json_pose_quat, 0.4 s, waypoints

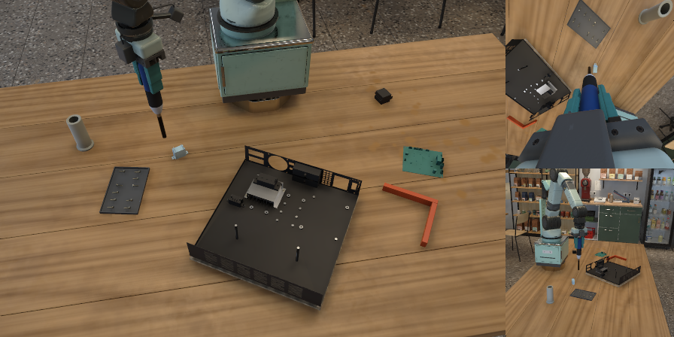R 265 -282 289, 0 1 -100, -81 -58 0, 32. Camera 1050 -164 892, -64 8 -76, 15 99 -2
{"arm": {"position": [0.265, -0.282, 0.289], "rotation": [0.004, -0.889, 0.458, 0.005], "gripper": 0.032}}

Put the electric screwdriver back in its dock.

{"arm": {"position": [0.197, -0.410, 0.310], "rotation": [0.003, -0.845, 0.535, 0.007], "gripper": 0.000}}
